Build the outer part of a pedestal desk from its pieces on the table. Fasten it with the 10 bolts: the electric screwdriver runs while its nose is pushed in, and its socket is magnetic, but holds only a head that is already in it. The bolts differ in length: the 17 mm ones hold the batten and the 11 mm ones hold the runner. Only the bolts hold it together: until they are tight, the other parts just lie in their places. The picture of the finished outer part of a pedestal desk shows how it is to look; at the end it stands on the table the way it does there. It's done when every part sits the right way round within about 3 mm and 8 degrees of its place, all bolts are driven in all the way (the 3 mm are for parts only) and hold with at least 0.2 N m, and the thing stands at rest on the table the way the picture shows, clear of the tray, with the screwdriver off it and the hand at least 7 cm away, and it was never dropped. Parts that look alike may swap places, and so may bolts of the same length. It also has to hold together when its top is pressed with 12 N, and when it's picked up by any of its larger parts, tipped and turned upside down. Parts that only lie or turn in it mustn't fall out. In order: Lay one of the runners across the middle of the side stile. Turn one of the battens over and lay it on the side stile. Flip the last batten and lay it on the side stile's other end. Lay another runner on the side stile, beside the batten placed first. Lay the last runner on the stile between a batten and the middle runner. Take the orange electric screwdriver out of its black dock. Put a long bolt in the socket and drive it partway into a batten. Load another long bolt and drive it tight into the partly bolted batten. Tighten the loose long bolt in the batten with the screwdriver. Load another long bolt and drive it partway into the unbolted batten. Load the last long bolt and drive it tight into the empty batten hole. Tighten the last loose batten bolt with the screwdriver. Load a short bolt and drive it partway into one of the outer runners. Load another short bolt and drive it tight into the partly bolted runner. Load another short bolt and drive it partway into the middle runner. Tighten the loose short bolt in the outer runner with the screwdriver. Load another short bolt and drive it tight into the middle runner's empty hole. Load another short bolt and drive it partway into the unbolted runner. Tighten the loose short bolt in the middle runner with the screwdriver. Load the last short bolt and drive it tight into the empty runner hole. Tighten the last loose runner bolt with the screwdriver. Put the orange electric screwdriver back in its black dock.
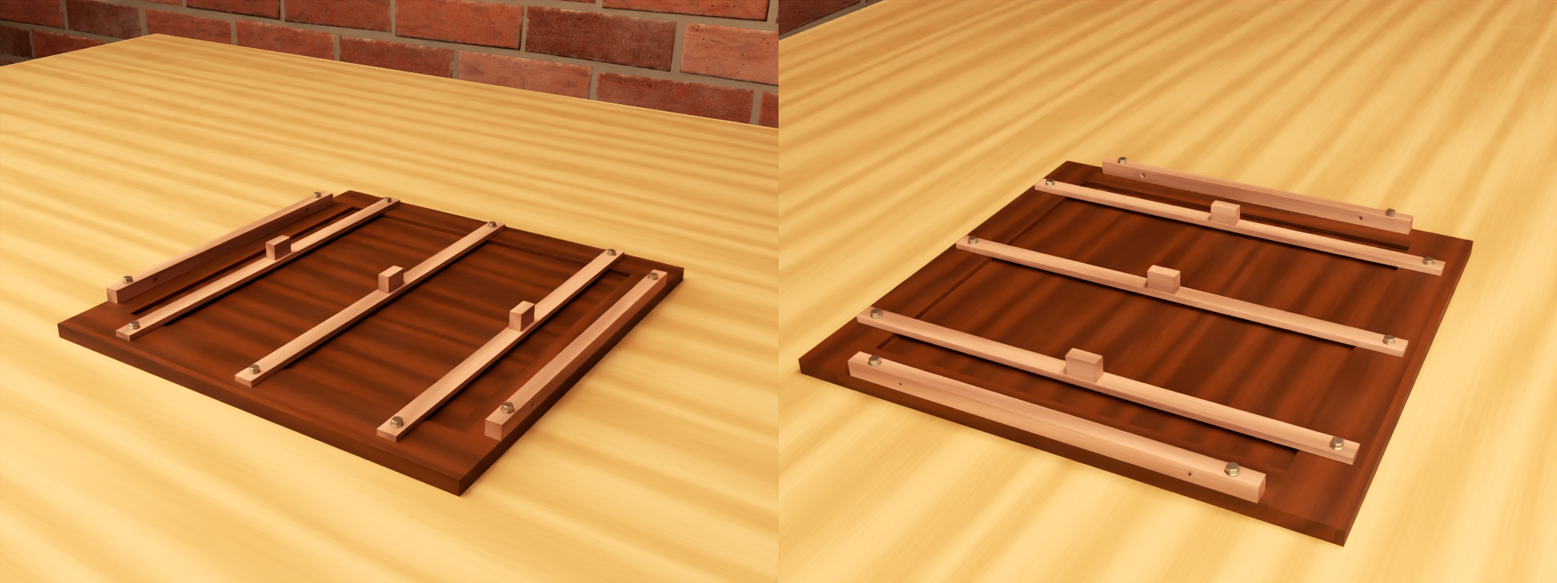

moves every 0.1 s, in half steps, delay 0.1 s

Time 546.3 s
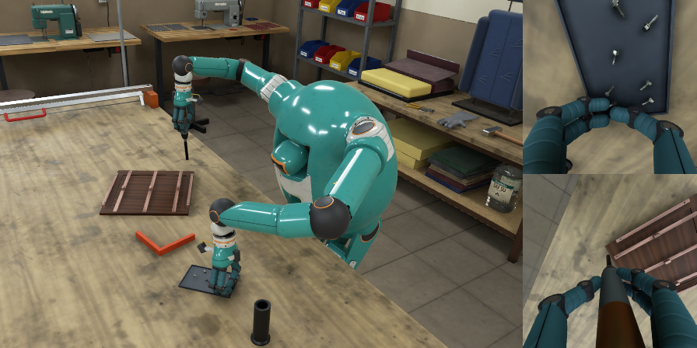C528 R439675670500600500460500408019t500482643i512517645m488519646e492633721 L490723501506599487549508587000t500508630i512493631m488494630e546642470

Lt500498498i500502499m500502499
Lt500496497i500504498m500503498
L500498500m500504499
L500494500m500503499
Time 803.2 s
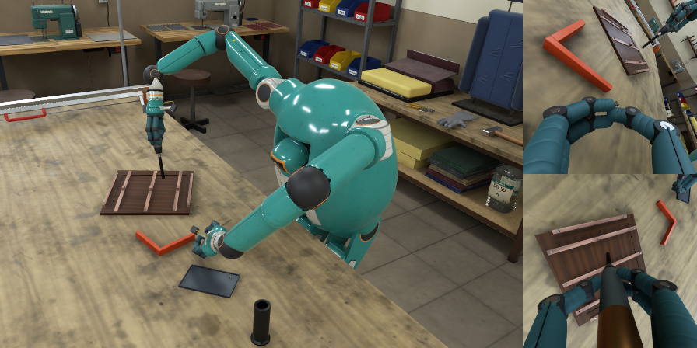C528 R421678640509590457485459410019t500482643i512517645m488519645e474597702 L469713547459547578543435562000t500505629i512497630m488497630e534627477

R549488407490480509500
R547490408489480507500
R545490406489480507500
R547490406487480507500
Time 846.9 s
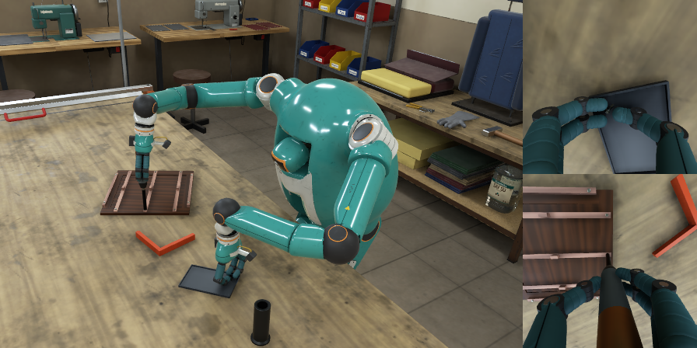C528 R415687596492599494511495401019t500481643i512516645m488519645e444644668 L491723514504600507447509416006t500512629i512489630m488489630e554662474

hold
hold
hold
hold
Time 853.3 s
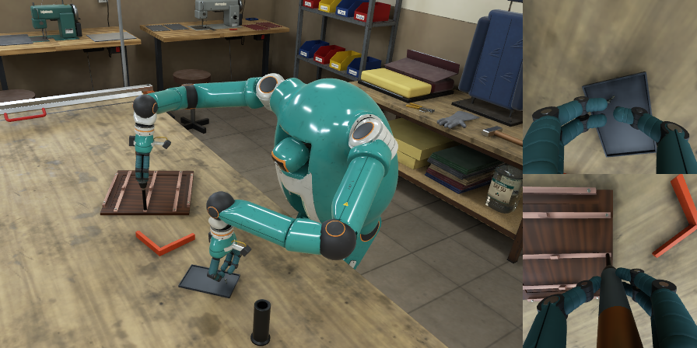C528 R416687596492599494511495401019t500481643i512516645m488519645e444644668 L487717510504600507447508416007t500513629i512489631m488489631e552659474

L498500499500518500500
L500502500500536500500
L500502500500564500500
L501500498498588500500
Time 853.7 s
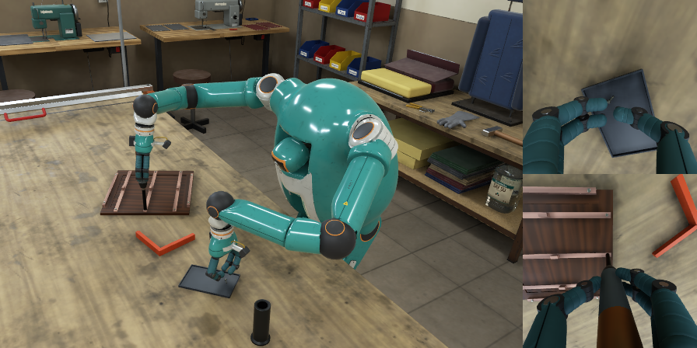C528 R416687596492599494511495401019t500481643i512516645m488519645e444644668 L488717510505600506436508424007t500513629i512489631m488489631e551658474

L503500495499602502500
L501498498499608502500
L501500498499612502500
L501498496500612502500
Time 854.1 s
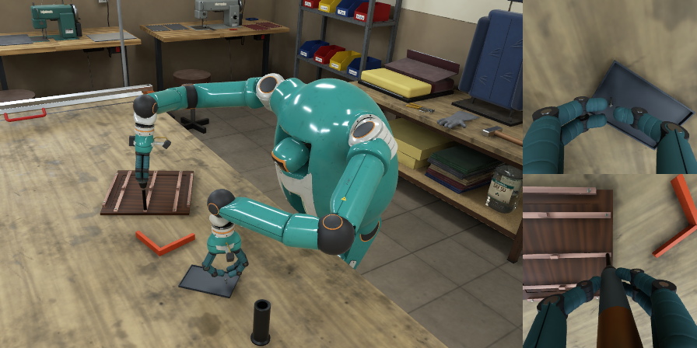C528 R416687596492599494511495401019t500481643i512516645m488519645e444644668 L489717510506600500400506498007t500513629i512489631m488489631e550653473

L502500493502610501500
L503498495502610501500
L503500495502612501500
L501500496502612501500
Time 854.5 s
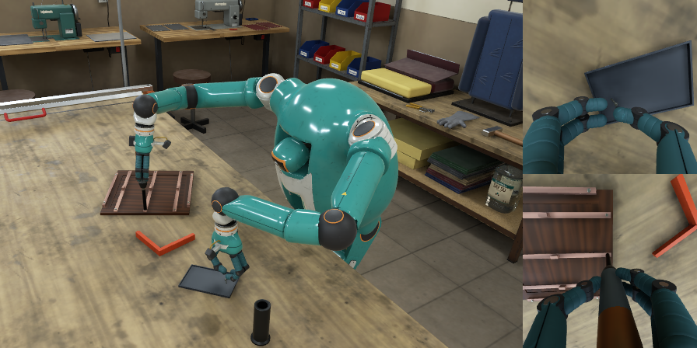C528 R415687596492599494511495401019t500481643i512516645m488519645e444644668 L490716509503600497432504573007t500513629i512489631m488489631e551649471

L501498496502612501500
L503498495502608501500
L503500495504604499500
L503502495503594497500
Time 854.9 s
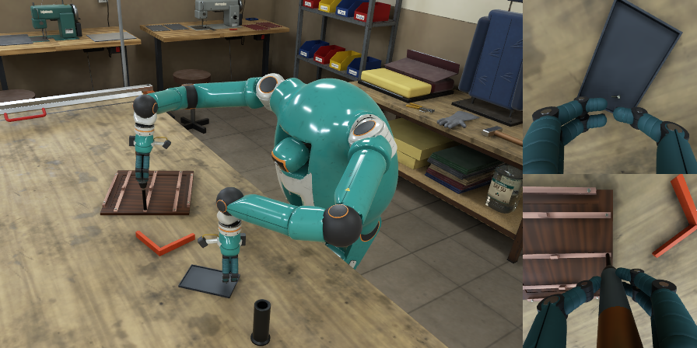C528 R416687596492599494511495401019t500481643i512516645m488519645e444644668 L491716508499600498508502600007t500513629i512489631m488489631e553645469

L501502498502570500500
L500500498500546500500
L500502498500522500500
L498502499
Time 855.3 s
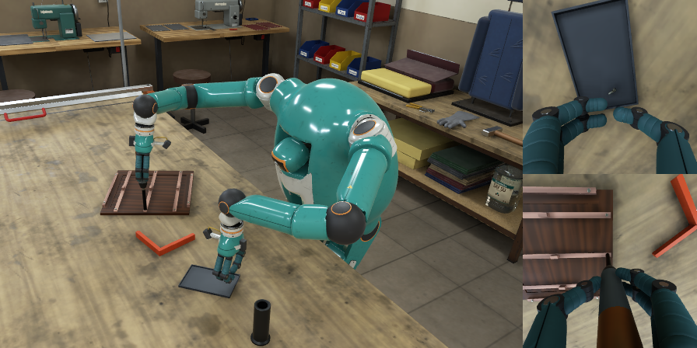C528 R416687596492599494511495401019t500481643i512516645m488519645e444644668 L491715507499600499553501585007t500513629i512489631m488489631e554643468

hold
hold
hold
hold
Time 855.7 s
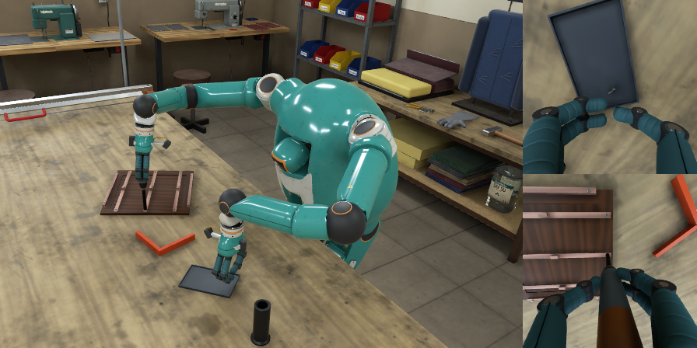C528 R416687596492599494511495401019t500481643i512516645m488519645e444644668 L492715507499600500553501585007t500513629i512489631m488489631e554643468

hold
hold
hold
hold
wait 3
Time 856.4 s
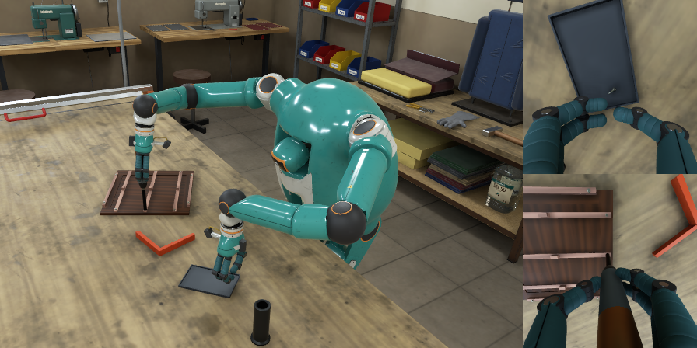C528 R415687596492599494511495401019t500481643i512516645m488519645e444644668 L492715507499600500553501585007t500513629i512489631m488489631e554643468

hold
hold
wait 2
L496506499500504498500
L492510500500506498500
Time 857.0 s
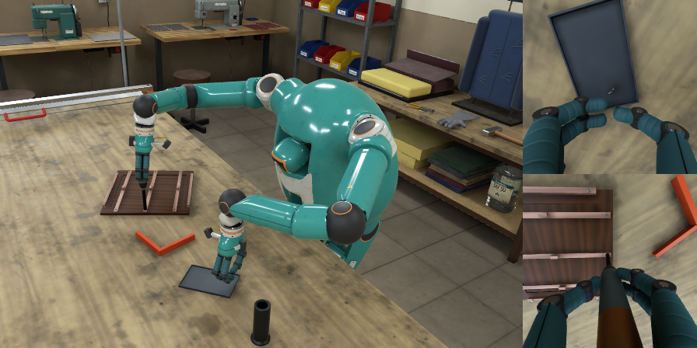C528 R415687596492599494511495401019t500481643i512516645m488519645e444644668 L492715507499600500553501585007t500513629i512489631m488489631e554643468

L492512502501506498500
L495512503502504500500
L495512503500504500500
L494512501500506500500
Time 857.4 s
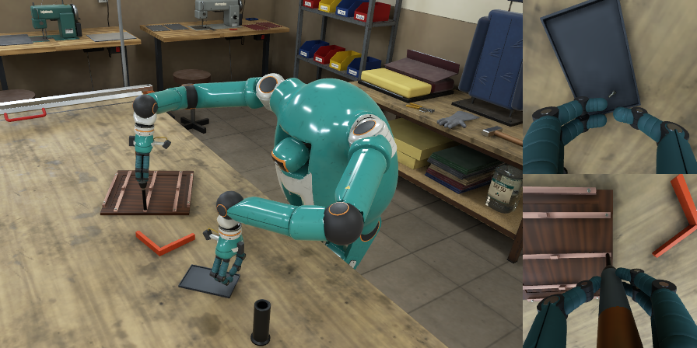C528 R415687596492599494511495401019t500481643i512516645m488519645e444644668 L491718508500600500556500583007t500513629i512489631m488489631e552645469

L494512501500506500500
L494512501500506498500
L494512501
L496512501500502500500
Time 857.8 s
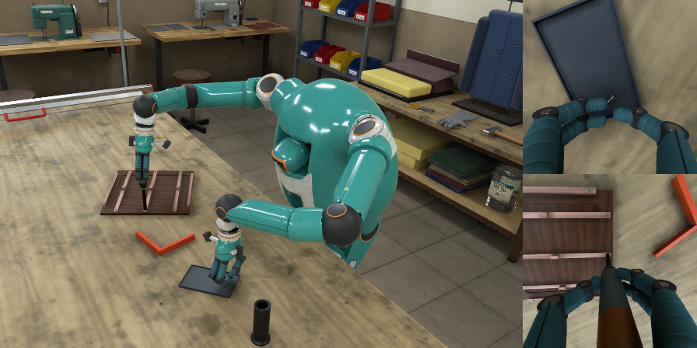C528 R415687596492599494511495401019t500481643i512516645m488519645e444644668 L490720508500600500560500580007t500513629i512489631m488489631e551646470

L498512500
L498510499
L498508499
L498508500
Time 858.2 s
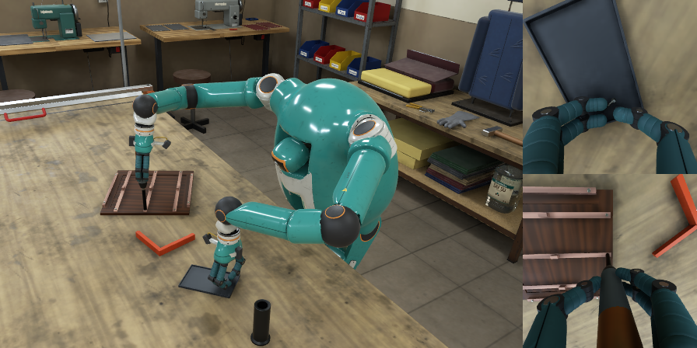C528 R415687596492599494511495401019t500481643i512516645m488519645e444644668 L490722508500600500560500580007t500513629i512489631m488489631e551647470

L496508501
L496508499
L498508499
L498508499
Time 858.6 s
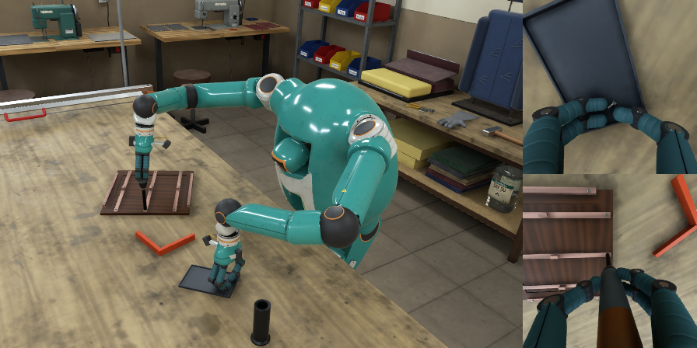C528 R415687596492599494511495401019t500481643i512516645m488519645e444644668 L490723508500600500560500580007t500513629i512489631m488489631e551648470

L498502499t500499500m500499500
hold
hold
hold
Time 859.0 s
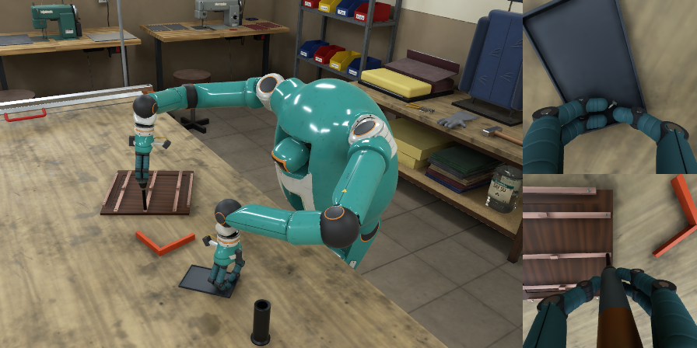C528 R415687596492600494511495401019t500481643i512516645m488519645e444644668 L490723508500600500560500580006t500512629i512489630m488489630e551648470

hold
hold
hold
L498502500m500501500
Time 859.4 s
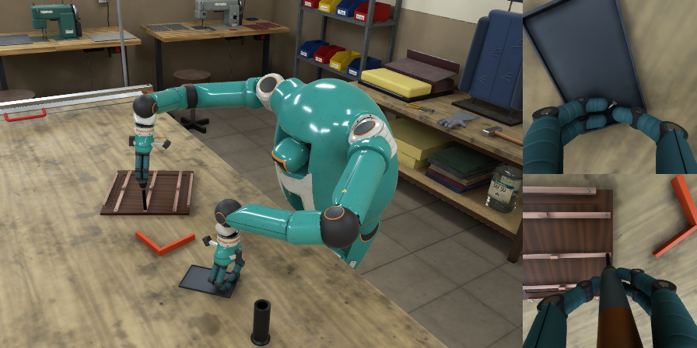C528 R415687596492599494511495401019t500481643i512516645m488519645e444644668 L490723508500600500560500580006t500512629i512489630m488489630e551648470

Lt500495500i500505500m500505500
hold
L500496500i500505500m500505500
Li500502500m500502500
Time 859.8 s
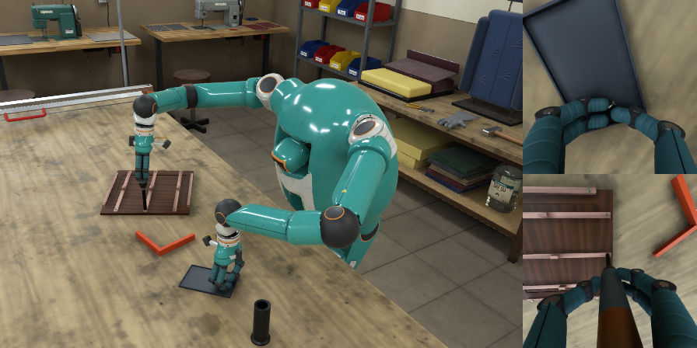C528 R415687596492600494511495401019t500481643i512516645m488519645e444644668 L490723508500600500560500580000t500508629i512493630m488493630e552647470

L496506499t500499499i500501499m500501499
L496508499t500497498i500503498m500502499
L498502500t500496497i500504498m500503498
L498496500
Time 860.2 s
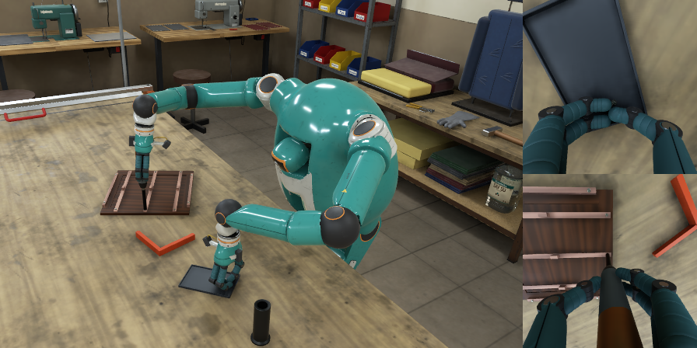C528 R415687596492600494511495401019t500481643i512516645m488519645e444644668 L490724508500600500560500580000t500507629i512494630m488494630e551648470

L498492500
L497486505t500499500i500501500m500501500
L496480516
L492474525
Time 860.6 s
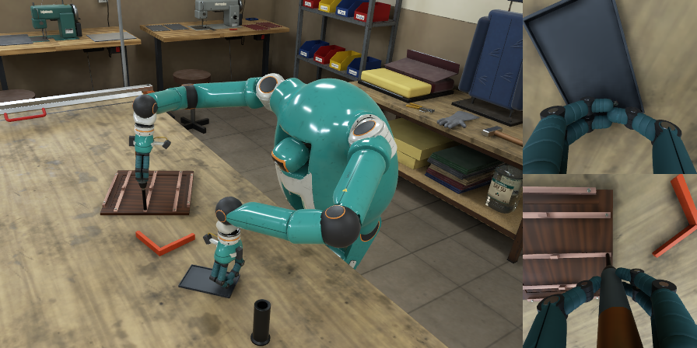C528 R415687596492600494511495401019t500481643i512516645m488519645e444644668 L490721509500600500560500580000t500506628i512496629m488496629e551646470

L491480523
L494492510
hold
hold
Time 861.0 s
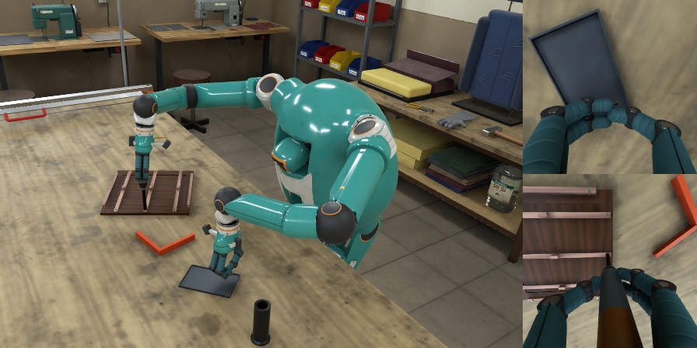C528 R415687596492600494511495401019t500481643i512516645m488519645e444644668 L489717513500600500561500580000t500506628i512496630m488496630e549645471

hold
hold
L498502500
hold
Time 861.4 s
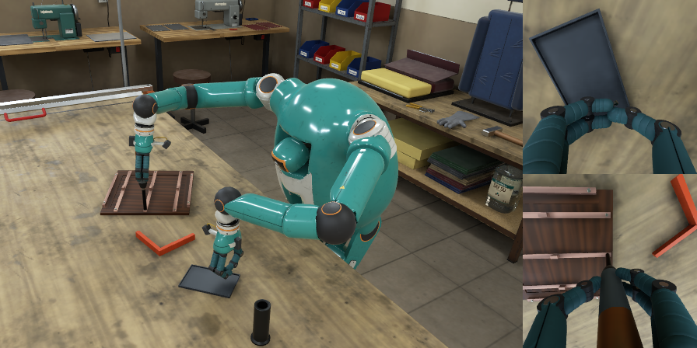C528 R415687596492599494511495401019t500481643i512516645m488519645e444644668 L489717513500600500560500580000t500506628i512496630m488496630e549645471

Lt500498499
hold
hold
hold
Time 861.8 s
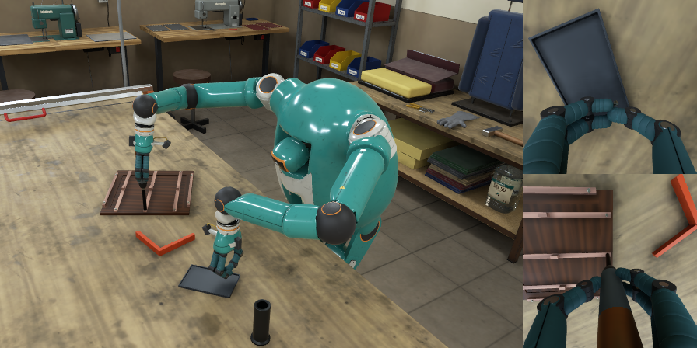C528 R415687596492599494511495401019t500481643i512516645m488519645e444644668 L489717513500600500560500580000t500505628i512496630m488496630e549645471

hold
hold
hold
hold
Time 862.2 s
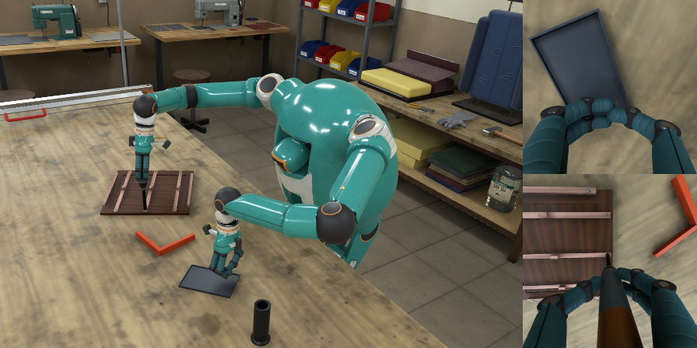C528 R415687596492599494511495401019t500481643i512516645m488519645e444644668 L489717513500600500560500580000t500505628i512496630m488496630e549645471

hold
hold
hold
hold
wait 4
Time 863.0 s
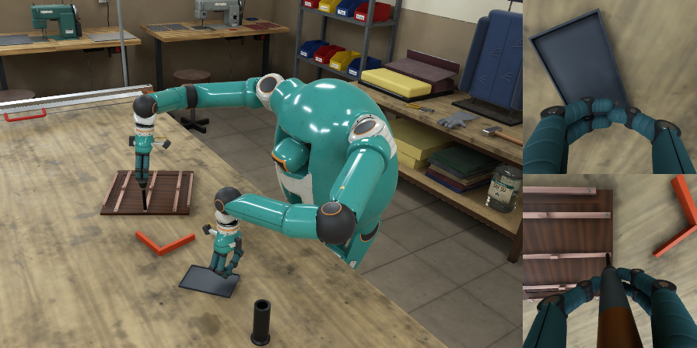C528 R415687596492599494511495401019t500481643i512516645m488519645e444644668 L489717513500600500560500580000t500505628i512496630m488496630e549645471

hold
hold
hold
hold
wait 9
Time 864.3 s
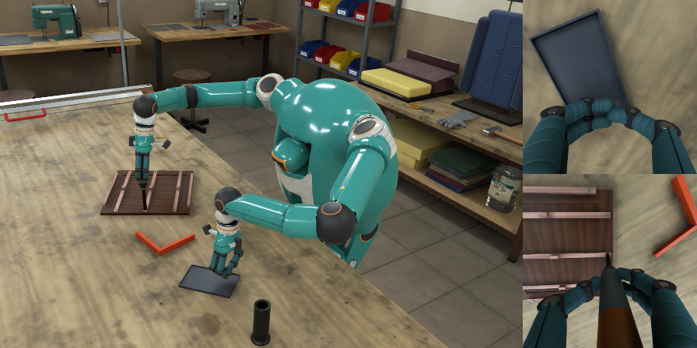C528 R415687596492599494511495401019t500481643i512516645m488519645e444644668 L489717513500600500560500580000t500505628i512496630m488495630e549645471

hold
hold
hold
R500528502
hold
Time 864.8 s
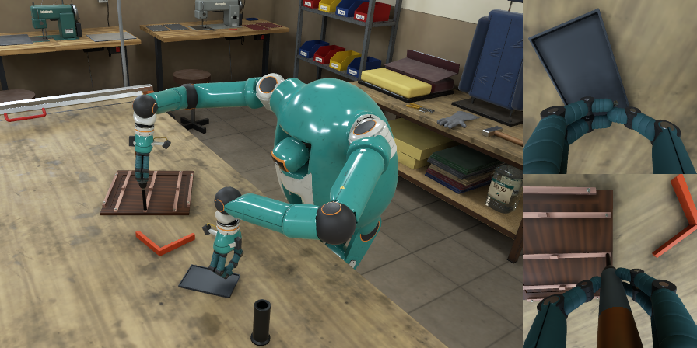C528 R415687596492599494511495401019t500481643i512516645m488519645e444644668 L489717513500600500560500580000t500505628i512496630m488496630e549645471

hold
R500516500 L490500511510496500500
R500500500500500498500 L483498523522492499500
R494498508492500494500 L476494543544484501500
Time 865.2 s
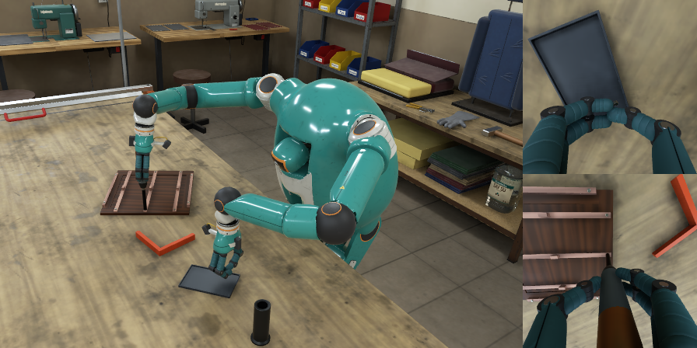C528 R415687596492600494511495401019t500481643i512516645m488519645e444644668 L488717514500600505559495581000t500505628i512496630m488495630e549646471

R487502522483500488500 L470492563563478505500
R481506532475500484500 L466494579573474513500
R480508536473500482500 L460494588577470520500
R480512536471500483500m500477490 L458496589576470524500i500502499m500502499
